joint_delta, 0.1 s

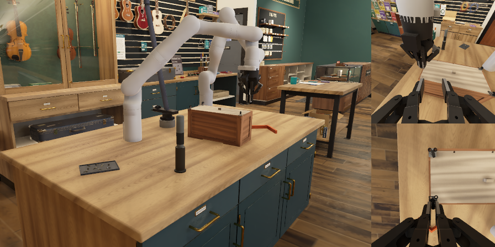R joints 37 45 -5 52 3 84 -124, 530 53 235, -1 -1 -100, -99 -11 1, 8. L joints -1 19 22 125 -75 77 -42, 449 166 295, 26 -85 -45, -94 -32 6, 36. Camera 1226 -1304 464, -62 75 -24, 77 64 1

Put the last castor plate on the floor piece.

R503500501514501479499492 L507453525500531432442500
